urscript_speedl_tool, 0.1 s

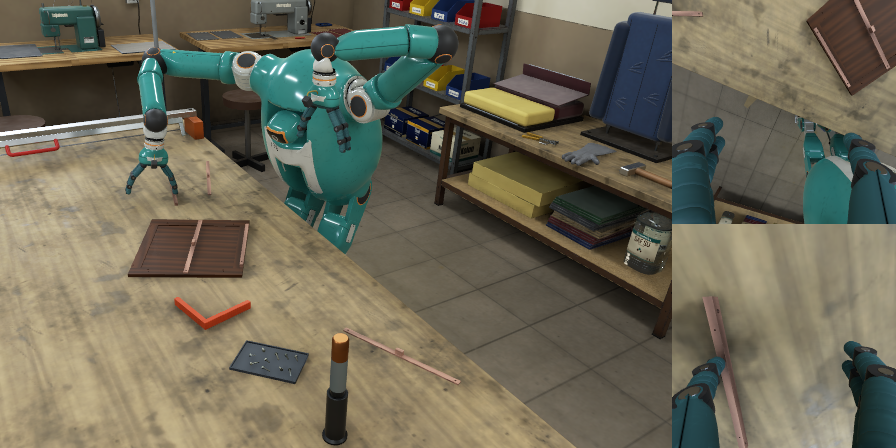R -563 856 1812, -13 99 -4, -94 -14 -32, 126, tips 0 -75 145, 12 73 146, -12 73 147. L -11 550 1519, 0 100 0, -80 0 61, 126, tips 0 75 145, 12 -74 147, -12 -74 147. Base. Camera 890, 2 47 88, 100 -5 0

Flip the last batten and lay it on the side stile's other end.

speedl(in_tool([0.000, -0.001, 0.003, 0.00, 0.00, 0.00]), a=5) # right
rq_move(0) # right
set_thumb([0.000, 0.000, 0.000]) # right
set_index([0.000, 0.000, 0.000]) # right
set_middle([0.000, 0.000, 0.000]) # right
speedl(in_tool([0.000, 0.000, 0.000, 0.00, 0.00, 0.00]), a=5) # left
rq_move(0) # left
set_thumb([0.000, 0.000, 0.000]) # left
set_index([0.000, 0.000, 0.000]) # left
set_middle([0.000, 0.000, 0.000]) # left
set_base([0.000, 0.000, 0.00])
